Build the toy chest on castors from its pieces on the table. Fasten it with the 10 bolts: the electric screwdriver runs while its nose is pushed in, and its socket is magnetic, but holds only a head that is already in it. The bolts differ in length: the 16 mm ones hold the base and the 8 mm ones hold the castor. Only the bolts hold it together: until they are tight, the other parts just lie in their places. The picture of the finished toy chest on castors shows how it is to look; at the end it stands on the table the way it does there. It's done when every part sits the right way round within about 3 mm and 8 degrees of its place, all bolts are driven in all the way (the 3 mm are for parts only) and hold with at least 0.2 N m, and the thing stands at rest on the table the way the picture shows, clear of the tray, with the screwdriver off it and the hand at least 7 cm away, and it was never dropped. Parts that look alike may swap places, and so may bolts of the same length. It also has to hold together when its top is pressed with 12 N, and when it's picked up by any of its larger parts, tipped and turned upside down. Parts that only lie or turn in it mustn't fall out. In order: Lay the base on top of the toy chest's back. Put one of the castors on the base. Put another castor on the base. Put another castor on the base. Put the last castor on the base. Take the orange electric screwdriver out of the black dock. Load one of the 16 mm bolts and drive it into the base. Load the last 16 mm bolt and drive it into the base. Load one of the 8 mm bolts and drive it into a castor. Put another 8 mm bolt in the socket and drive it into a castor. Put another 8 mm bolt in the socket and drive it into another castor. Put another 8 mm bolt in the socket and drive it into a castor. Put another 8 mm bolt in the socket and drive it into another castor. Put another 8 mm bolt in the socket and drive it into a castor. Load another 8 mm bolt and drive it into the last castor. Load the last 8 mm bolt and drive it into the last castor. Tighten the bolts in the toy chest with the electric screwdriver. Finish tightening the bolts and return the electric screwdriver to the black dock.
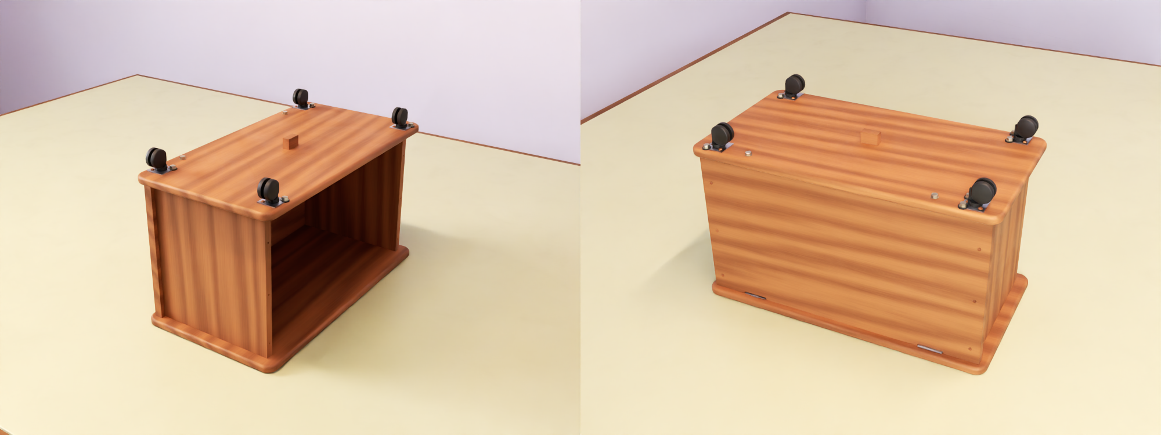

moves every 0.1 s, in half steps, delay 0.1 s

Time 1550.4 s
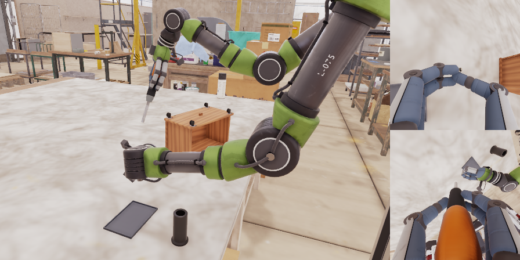C522 R466557494477590462542474413019t500482645i512519646m488518646e564535479 L456620460461566564552458574000t500504628i512497630m488496630e544561379

L488452563539500528500
L501458539522500514500
L508468522
L508480510504500503500t500498499
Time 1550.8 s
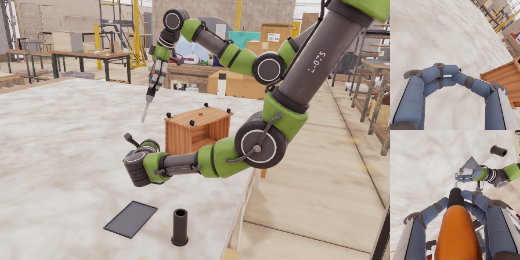C522 R466557494477590462542474413019t500482645i512519646m488518646e564535479 L453612471453543577559451564000t500504628i512497630m488496630e539559383

Lt500497498i500502498m500504498
Lt500497499i500502499
L502498500t500498500i500501500m500503499
Lt500500501i500500499m500501499
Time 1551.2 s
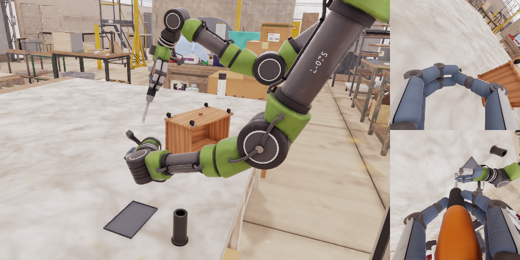C522 R466557494477590462542474413019t500482645i512519646m488518646e564535479 L454611472452542577560451563000t500503628i512497630m488496630e540559383

Li500500499m500501500
Li500500499
Lt500498499i500502499m500504498
hold
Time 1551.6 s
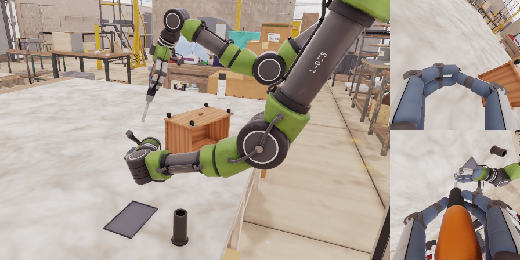C522 R466557494477590462542474413019t500482645i512519646m488518646e564535479 L454611472452542577560451563000t500504629i512496630m488496631e540559383

hold
hold
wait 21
R502500498
R499508496
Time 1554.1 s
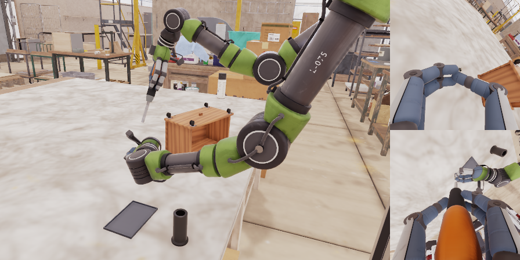C522 R466557494477590462542474413019t500482645i512519646m488518646e564535479 L454611472452542577560451563000t500503629i512497630m488496631e540559383

R494524489
R491542482
R486556477
R483564472
